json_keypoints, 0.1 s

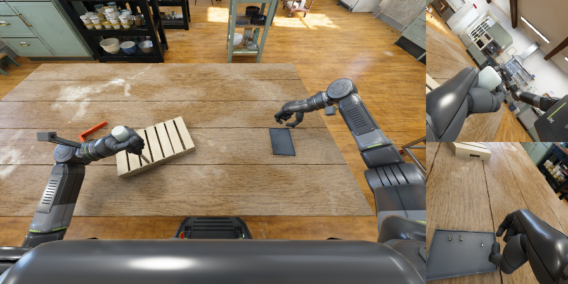R 510 -318 820, -15 9 -99, 50 87 0, 4, tips 17 33 106, 18 61 108, 6 43 74, -10 40 66, -21 39 60. L 294 201 983, -50 -86 7, -86 49 -15, 0, tips 35 -63 103, 20 -37 69, 5 -35 69, -9 -31 65, -22 -30 63. Base. Head 0 53. Camera 103 0 1323, 53 0 -85, 0 -100 0
{"right": {"points": [527.7, -328.6, 937.9, 504.0, -328.5, 819.7, 516.0, -307.4, 819.8], "thumb": [17.5, 33.0, 106.0], "index": [18.3, 61.1, 108.1], "middle": [6.5, 43.4, 74.1], "ring": [-10.2, 40.2, 65.8], "little": [-21.5, 38.8, 59.8]}, "left": {"points": [353.8, 304.7, 974.3, 285.1, 206.0, 981.5, 302.3, 196.3, 984.6], "thumb": [34.9, -63.4, 102.7], "index": [19.7, -36.6, 68.9], "middle": [5.4, -35.0, 68.9], "ring": [-9.2, -31.1, 64.6], "little": [-21.6, -29.7, 63.0]}, "base": [0.0, 0.0, 0.000], "head": [0.001, 0.931]}

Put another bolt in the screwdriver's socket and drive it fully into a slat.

{"right": {"points": [528.1, -328.3, 937.9, 504.3, -328.3, 819.6, 516.4, -307.1, 819.7], "thumb": [17.5, 32.8, 106.1], "index": [18.3, 61.2, 108.0], "middle": [6.4, 43.4, 74.2], "ring": [-10.2, 40.3, 65.4], "little": [-21.5, 38.7, 60.0]}, "left": {"points": [353.9, 304.2, 972.8, 285.3, 205.5, 979.9, 302.5, 195.8, 983.0], "thumb": [34.0, -65.3, 101.7], "index": [19.9, -45.6, 55.8], "middle": [5.5, -47.0, 59.8], "ring": [-10.0, -43.1, 53.7], "little": [-21.6, -41.5, 47.1]}}
